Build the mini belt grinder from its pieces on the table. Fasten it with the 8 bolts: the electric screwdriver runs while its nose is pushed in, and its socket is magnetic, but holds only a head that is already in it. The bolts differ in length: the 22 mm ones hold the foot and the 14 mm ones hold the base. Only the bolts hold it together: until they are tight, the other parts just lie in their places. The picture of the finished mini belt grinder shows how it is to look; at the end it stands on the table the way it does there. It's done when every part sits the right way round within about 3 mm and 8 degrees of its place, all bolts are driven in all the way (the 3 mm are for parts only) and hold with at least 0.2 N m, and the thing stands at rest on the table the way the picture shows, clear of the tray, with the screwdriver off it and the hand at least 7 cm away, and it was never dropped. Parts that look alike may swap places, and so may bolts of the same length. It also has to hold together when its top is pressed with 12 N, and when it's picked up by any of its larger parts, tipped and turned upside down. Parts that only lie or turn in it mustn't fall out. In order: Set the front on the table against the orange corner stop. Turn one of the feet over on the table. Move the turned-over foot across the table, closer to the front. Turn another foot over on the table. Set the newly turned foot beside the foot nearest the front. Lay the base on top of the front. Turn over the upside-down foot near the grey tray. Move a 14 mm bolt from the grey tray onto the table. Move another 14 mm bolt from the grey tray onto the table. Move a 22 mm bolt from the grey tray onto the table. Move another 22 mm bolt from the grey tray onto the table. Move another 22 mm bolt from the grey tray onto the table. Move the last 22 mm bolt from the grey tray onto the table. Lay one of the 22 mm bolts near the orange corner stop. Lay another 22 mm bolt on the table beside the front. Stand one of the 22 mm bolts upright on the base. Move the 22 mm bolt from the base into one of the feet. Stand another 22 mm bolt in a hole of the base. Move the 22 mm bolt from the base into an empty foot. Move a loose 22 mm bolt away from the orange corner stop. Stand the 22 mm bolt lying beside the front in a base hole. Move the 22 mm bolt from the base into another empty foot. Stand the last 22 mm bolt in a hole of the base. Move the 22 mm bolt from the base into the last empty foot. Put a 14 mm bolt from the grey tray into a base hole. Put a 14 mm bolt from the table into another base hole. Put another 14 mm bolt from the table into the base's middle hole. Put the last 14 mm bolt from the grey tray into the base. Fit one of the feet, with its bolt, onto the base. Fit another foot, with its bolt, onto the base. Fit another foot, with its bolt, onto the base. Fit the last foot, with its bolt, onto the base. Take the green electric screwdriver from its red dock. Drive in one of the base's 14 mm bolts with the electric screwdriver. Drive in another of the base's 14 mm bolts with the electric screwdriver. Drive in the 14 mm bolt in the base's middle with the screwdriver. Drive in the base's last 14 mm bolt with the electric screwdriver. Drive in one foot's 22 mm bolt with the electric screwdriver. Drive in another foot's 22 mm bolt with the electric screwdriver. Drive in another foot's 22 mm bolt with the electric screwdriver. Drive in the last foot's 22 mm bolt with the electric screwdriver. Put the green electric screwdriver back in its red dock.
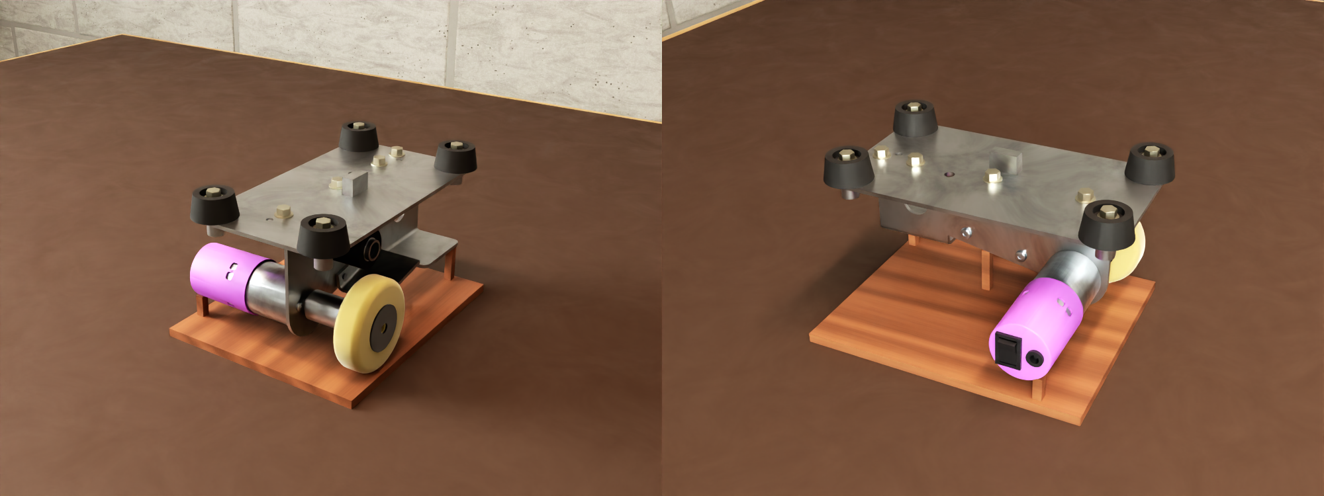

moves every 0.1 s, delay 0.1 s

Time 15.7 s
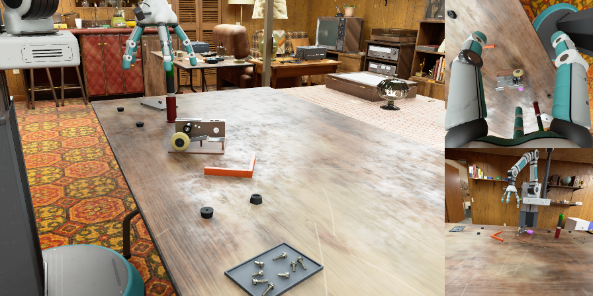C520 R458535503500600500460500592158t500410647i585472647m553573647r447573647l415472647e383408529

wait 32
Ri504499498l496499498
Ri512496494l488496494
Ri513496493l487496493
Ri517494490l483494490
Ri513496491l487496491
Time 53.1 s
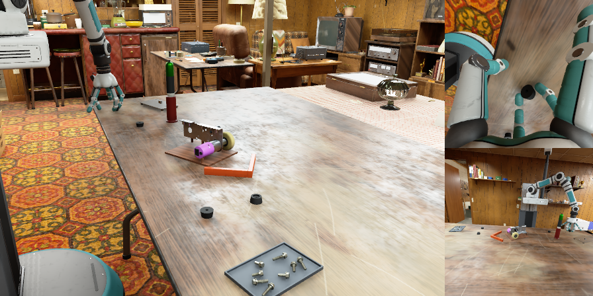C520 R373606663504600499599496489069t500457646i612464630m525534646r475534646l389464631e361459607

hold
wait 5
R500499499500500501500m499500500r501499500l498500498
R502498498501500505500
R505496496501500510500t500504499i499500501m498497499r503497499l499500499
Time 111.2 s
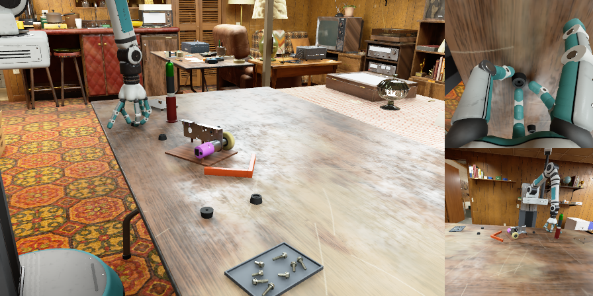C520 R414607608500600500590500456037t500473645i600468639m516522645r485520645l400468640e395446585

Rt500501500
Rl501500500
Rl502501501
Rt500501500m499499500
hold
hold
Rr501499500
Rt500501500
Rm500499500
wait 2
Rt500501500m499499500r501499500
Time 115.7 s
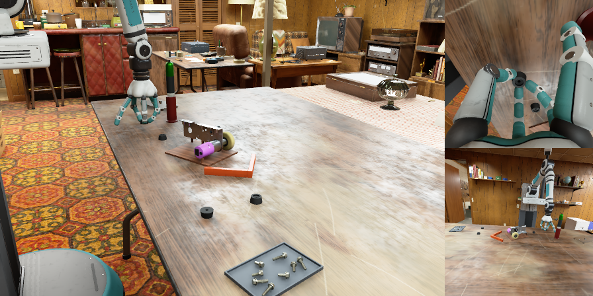C520 R426600594500600500579500438023t500480645i597468641m512516645r489515645l402469640e403441571

R515507480500507499500
R507511491500504499500
R502512498
R500509499
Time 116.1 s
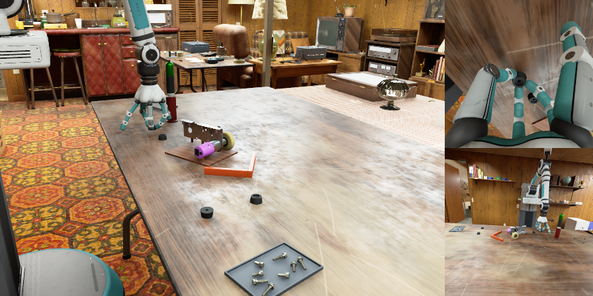C520 R435602584500600500569500428024t500480645i597468641m512516645r489515646l402469641e409444566

R499505499r502499499
Rm498499500
Rt500501500m499500500r501499500
Rt500499500m500500499r499500500
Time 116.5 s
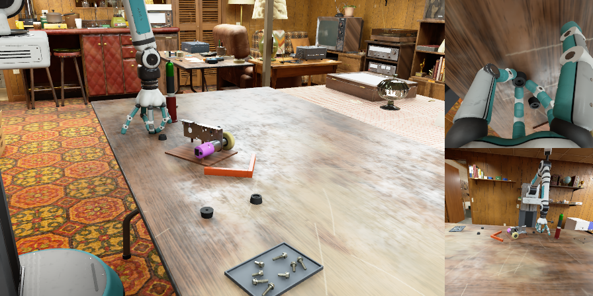C520 R435606584500600500569500427024t500480645i597468641m512516645r489515646l402469641e410446567

Rm501500500
Rt500499500m501501500r499501500
Rt500499500
Rt500498500m501502500r499502500
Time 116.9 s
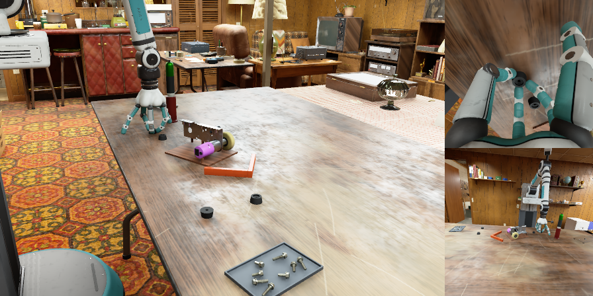C520 R435606584500600500569500427025t500479645i597468641m512517645r489516646l402469640e410446567

Rt500494500i507498496m504505500r495507500l493498496
Rt500492501i510497493m505507501r494508501l490497493
Ri511496491l489496492
Ri508497493l491497493
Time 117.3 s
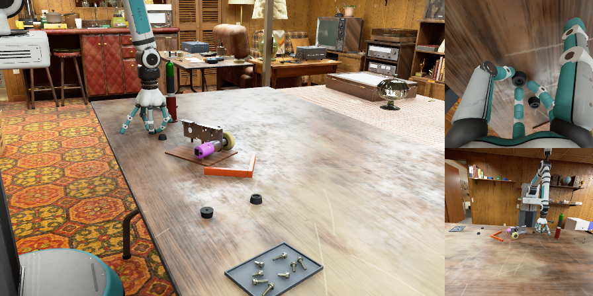C520 R435606584500600500569500427033t500475645i601467639m515520645r486519646l399467639e410446567

Ri506498495m501502500l494498495
Rt500499500i504499497r499501500l497499497
hold
Rl498499498
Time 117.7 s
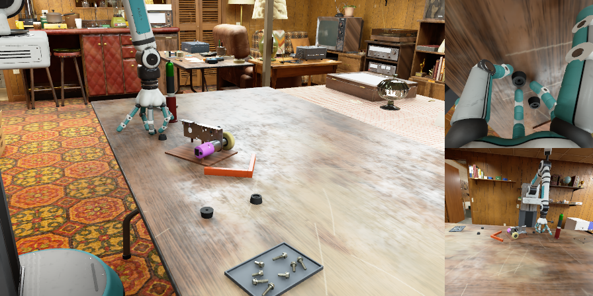C520 R435606584500600500569500427044t500470646i612464630m518524646r482524647l389464631e410446567

Rl496499496
Rl496499496
Rl498499498
Rl498499498
hold
